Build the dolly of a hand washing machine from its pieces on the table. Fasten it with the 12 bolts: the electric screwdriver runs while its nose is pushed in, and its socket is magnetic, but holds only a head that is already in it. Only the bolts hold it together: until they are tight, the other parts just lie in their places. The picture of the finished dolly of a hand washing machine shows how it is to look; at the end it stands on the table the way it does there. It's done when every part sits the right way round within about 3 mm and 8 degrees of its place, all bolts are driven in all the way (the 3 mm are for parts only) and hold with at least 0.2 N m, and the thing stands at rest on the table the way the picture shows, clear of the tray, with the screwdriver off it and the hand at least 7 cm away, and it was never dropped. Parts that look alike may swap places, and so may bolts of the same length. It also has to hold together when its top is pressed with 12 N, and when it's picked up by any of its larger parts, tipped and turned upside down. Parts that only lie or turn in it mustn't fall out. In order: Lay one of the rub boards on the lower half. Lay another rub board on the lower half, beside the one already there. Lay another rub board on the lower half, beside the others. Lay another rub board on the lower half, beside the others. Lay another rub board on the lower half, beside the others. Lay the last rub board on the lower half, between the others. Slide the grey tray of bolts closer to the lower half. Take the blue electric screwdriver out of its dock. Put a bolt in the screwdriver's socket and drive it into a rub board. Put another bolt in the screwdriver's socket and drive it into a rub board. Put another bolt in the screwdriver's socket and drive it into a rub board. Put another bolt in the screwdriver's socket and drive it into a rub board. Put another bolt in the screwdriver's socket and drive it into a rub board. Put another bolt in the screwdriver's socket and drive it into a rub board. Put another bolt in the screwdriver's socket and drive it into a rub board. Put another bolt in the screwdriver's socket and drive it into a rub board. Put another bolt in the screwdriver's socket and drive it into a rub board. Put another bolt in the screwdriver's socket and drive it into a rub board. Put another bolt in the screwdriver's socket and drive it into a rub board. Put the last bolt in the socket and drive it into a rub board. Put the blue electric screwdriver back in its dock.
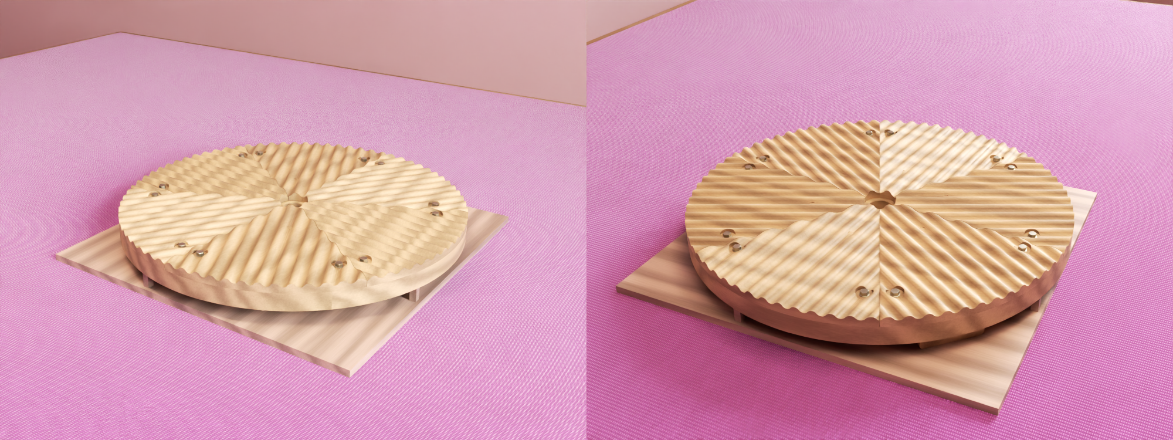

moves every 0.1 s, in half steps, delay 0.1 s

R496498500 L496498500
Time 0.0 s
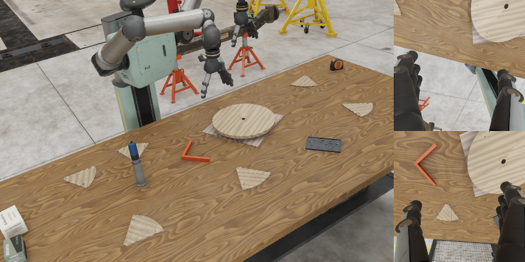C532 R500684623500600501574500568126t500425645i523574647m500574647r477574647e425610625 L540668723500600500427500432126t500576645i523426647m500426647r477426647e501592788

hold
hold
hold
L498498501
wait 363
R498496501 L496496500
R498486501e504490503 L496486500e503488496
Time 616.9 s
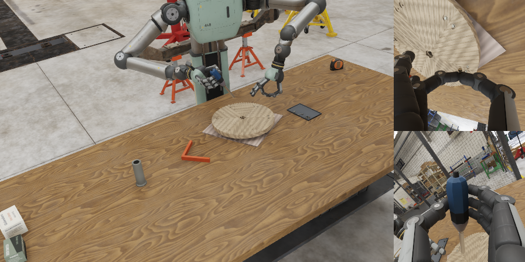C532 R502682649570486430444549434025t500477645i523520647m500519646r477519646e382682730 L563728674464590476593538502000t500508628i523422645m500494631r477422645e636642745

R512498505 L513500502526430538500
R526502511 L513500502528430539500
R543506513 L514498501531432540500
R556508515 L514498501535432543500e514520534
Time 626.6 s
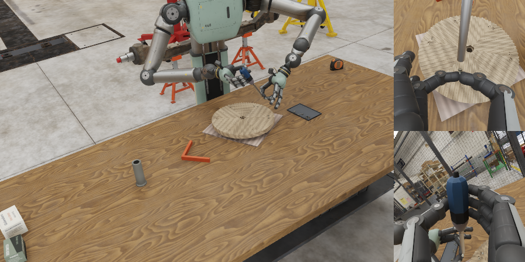C532 R535688657570485430444549433025t500477645i523520647m500519646r477519646e412708728 L557727669432563461450500587000t500508629i523422645m500494631r477422645e641661762

hold
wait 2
L501498502
L513498507
L528498510499500498500
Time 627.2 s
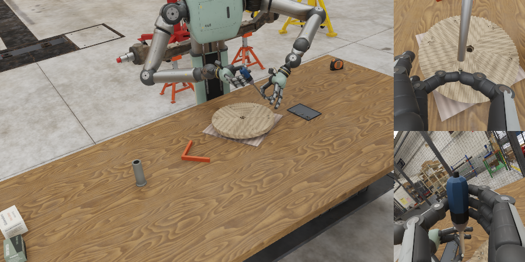C532 R535688657570485430444549433025t500477645i523520647m500519646r477519646e412708728 L558727669432562461450500587000t500508629i523422645m500494631r477422645e641661762

L551500513495508491500
L566504516489518481500
L570512516483532468500
L562516514480546459500
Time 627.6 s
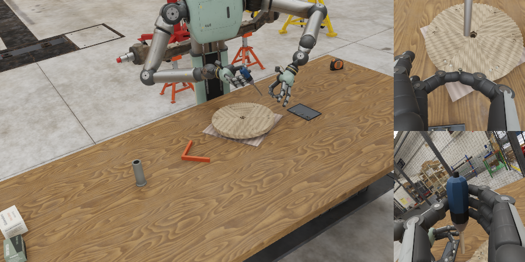C532 R535688657570485430444549433025t500477645i523520647m500519646r477519646e412708728 L570728672436567463459510591000t500508629i523422645m500494631r477422645e643658766

L559516509478552455500
L555516509479554457500e494464469
L554516511481556458500
L556514510484558459500
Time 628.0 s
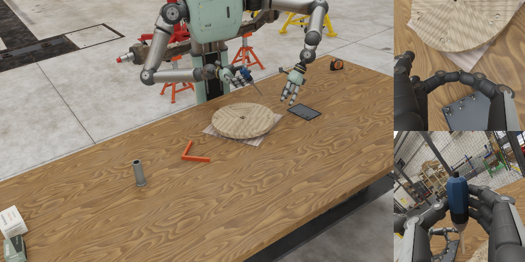C532 R535688657570485430444549433025t500477645i523520647m500519646r477519646e412708728 L583732674447581474503532595000t500508629i523422645m500494631r477422645e643651762

L556516510486562462500
L555514509490564465500
L556516510492566465500
L554516511493564467500
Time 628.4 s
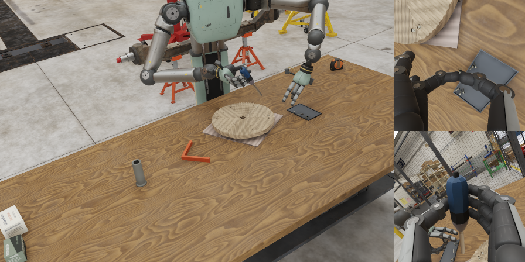C532 R535688657570485430444549433025t500477645i523520647m500519646r477519646e412708728 L597736676462592487554533577000t500508629i523422645m500494631r477422645e641645755

L556516510495566471500e477472458
L553518510499564473500
L544526506502554478500
L531536506503542485500
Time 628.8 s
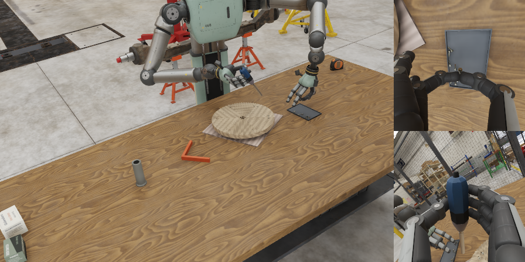C532 R535688657570485430444549433025t500477645i523520647m500519646r477519646e412708728 L609741678479598499589520541000t500508629i523422645m500494631r477422645e637640747

L516546505501524490500
L506548503500508496500
L501542502499502498500
L499530503
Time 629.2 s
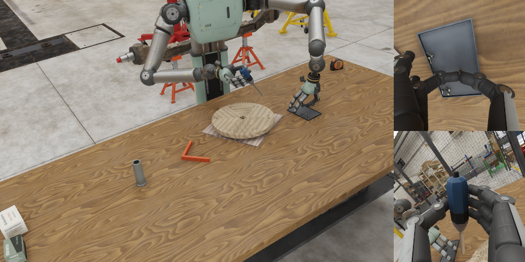C532 R535688657570485430444549433025t500477645i523520647m500519646r477519646e412708728 L613751679484599504595514527000t500508629i523422645m500494631r477422645e633643741

L496520502
L496514502
hold
Rm500481492 L499500503
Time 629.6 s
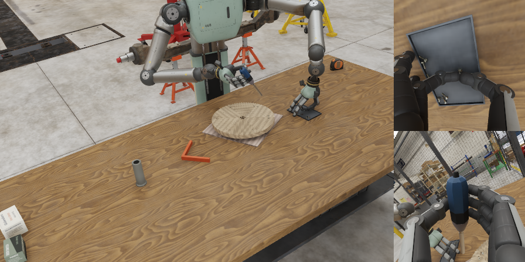C532 R535688657570485430444549433025t500477645i523520647m500519646r477519646e412708728 L613756679485599503595514527000t500508629i523422645m500494631r477422645e632646740

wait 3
Lt500494496m500511493
Lt500498499m500504498
Lt500501500m500499500
hold
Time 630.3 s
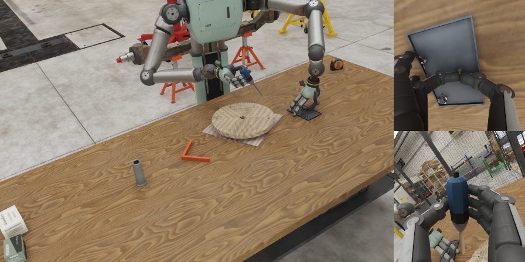C532 R535688657570485430444549433025t500477645i523520647m500519646r477519646e412708728 L613756679485599503595514527000t500508629i523422645m500494631r477422645e632646740

Lt500502500m500499500
Lt500502500m500499499
Lt500505500m500497499
Lt500506501m500496500
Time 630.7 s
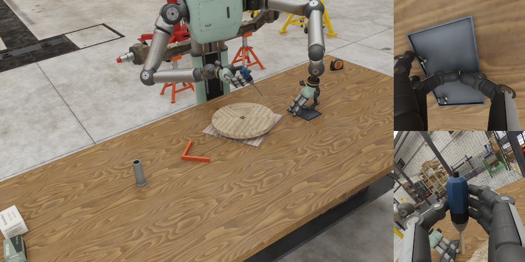C532 R535688657570485430444549433025t500477645i523520647m500519646r477519646e412708728 L613756679485599503595514527000t500509629i523422645m500492631r477422645e632646740

Lt500507501
hold
Lt500504501
L498496501
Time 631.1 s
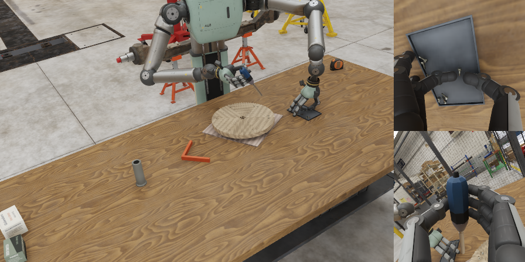C532 R535688657570485430444549433025t500477645i523520647m500519646r477519646e412708728 L613756679485599503595514527008t500515629i523422645m500489631r477422645e632646740

L498492501
L498480501t500500501i500498499r500498499
L499466503t500497500i500488493m500499500r500488494
L499454503t500497499i500483491m500500499r500483491
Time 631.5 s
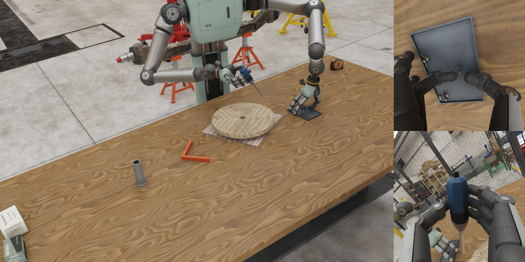C532 R535688657570485430444549433025t500477645i523520647m500519646r477519646e412708728 L613753679485599503595514527010t500516630i523421644m500489631r477421644e632645741

L497450504i500484490e505470504
Re499498494 L499466503i500488491r500488491
L499486503i500495496r500493494
R498496501 Lt500499500r500493494
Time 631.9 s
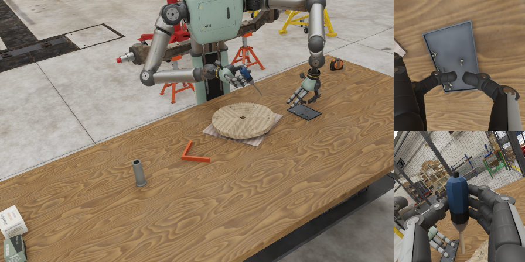C532 R535688657570485430444549433025t500477645i523520647m500519646r477519646e412708727 L613745679485599503595514527007t500514629i523405636m500489631r477404634e634640743

Li500497497
Li500496496
Li500496496
Lr500499499
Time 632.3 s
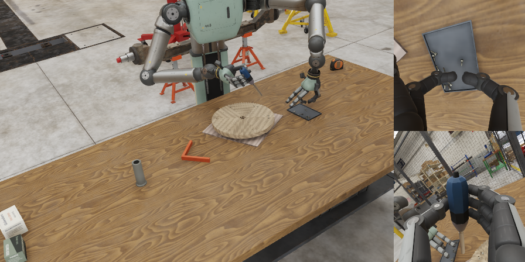C532 R535688657570485430444549433025t500477645i523520647m500519646r477519646e412708727 L613745679485599503595514527007t500513629i523401632m500489631r477398630e634639742

hold
hold
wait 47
L498504501
L498516501
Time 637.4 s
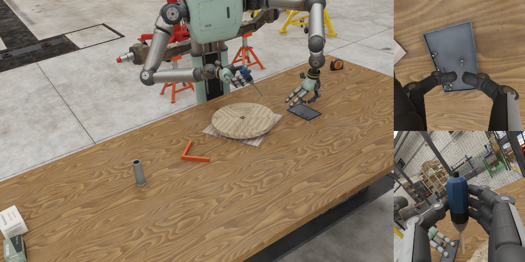C532 R535688657570485430444549433025t500477645i523520647m500519646r477519646e412708727 L613745679485599503595514527007t500513629i523398629m500489631r477397629e634639742

L498526501501498497500
L498532501
L496530502501498497500
L498526501
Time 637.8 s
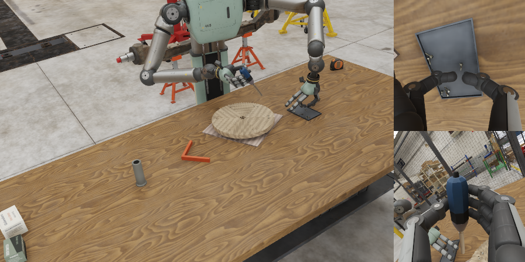C532 R535688657570485430444549433025t500477645i523520647m500519646r477519646e412708727 L612752679486599504595513528007t500513629i523398629m500489631r477397629e632642741

L498520501499500498500
L498514501499500498500
L498508501
L498506501
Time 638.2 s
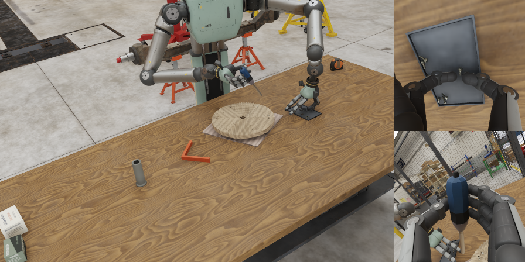C532 R535688657570485430444549433025t500477645i523520647m500519646r477519646e412708727 L612756679487599504595511529007t500513629i523398629m500489631r477397629e631645739

hold
hold
Lt500496500m500504500
Lt500495500m500505500
L496506502m500505500
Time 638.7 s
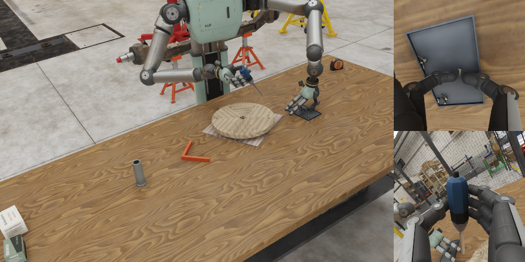C532 R535688657570485430444549433025t500477645i523520647m500519646r477519646e412708727 L612756679488599504595511529005t500513628i523398629m500489631r477397629e631645739

Lt500496501m500505500
Lt500497501
L500502504t500500499i500500501m500504498r500501501
L500498504t500499498i500503503m500506496r500505504
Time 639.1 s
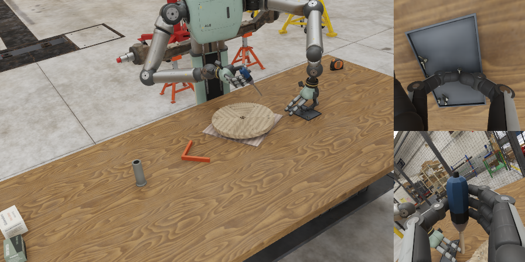C532 R535688657570485430444549433025t500477645i523520647m500519646r477519646e412708727 L612756678487599504595511528000t500508629i523398629m500493632r477397629e630646739

L500494504i500505504r500506505
L500488504t500496498i500506505m500508495r500506505
L499482503i500506505m500509495r500506505
L499474503i500506505r500506505
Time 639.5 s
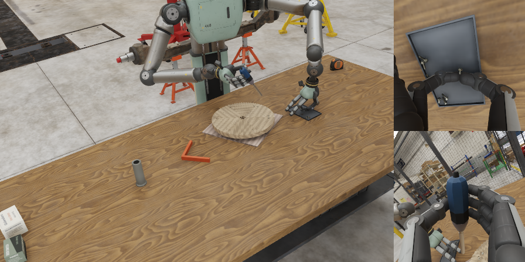C532 R535688657570485430444549433025t500477645i523520647m500519646r477519646e412708727 L612755679487599504595511528000t500509628i523402633m500494631r477403633e631645739

L499468503t500495497i500507505m500510494r500507505
L498474501t500494496m500511493r500504503
L498488501i500504503
Rr500481493 Lt500493496i500505503m500512492r500503502
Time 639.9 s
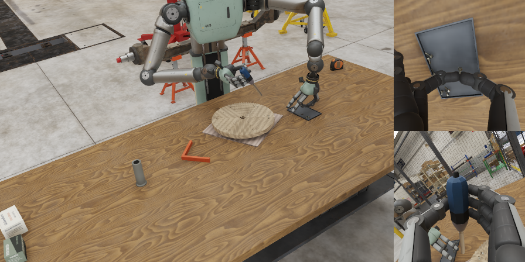C532 R535688657570485430444549433025t500477645i523520647m500519646r477519646e412708727 L612750679487599503595512529000t500509628i523409638m500494631r477409639e632642741

Lm500513492
Li500503502
Li500503502r500502501
Li500503502m500513491r500502501
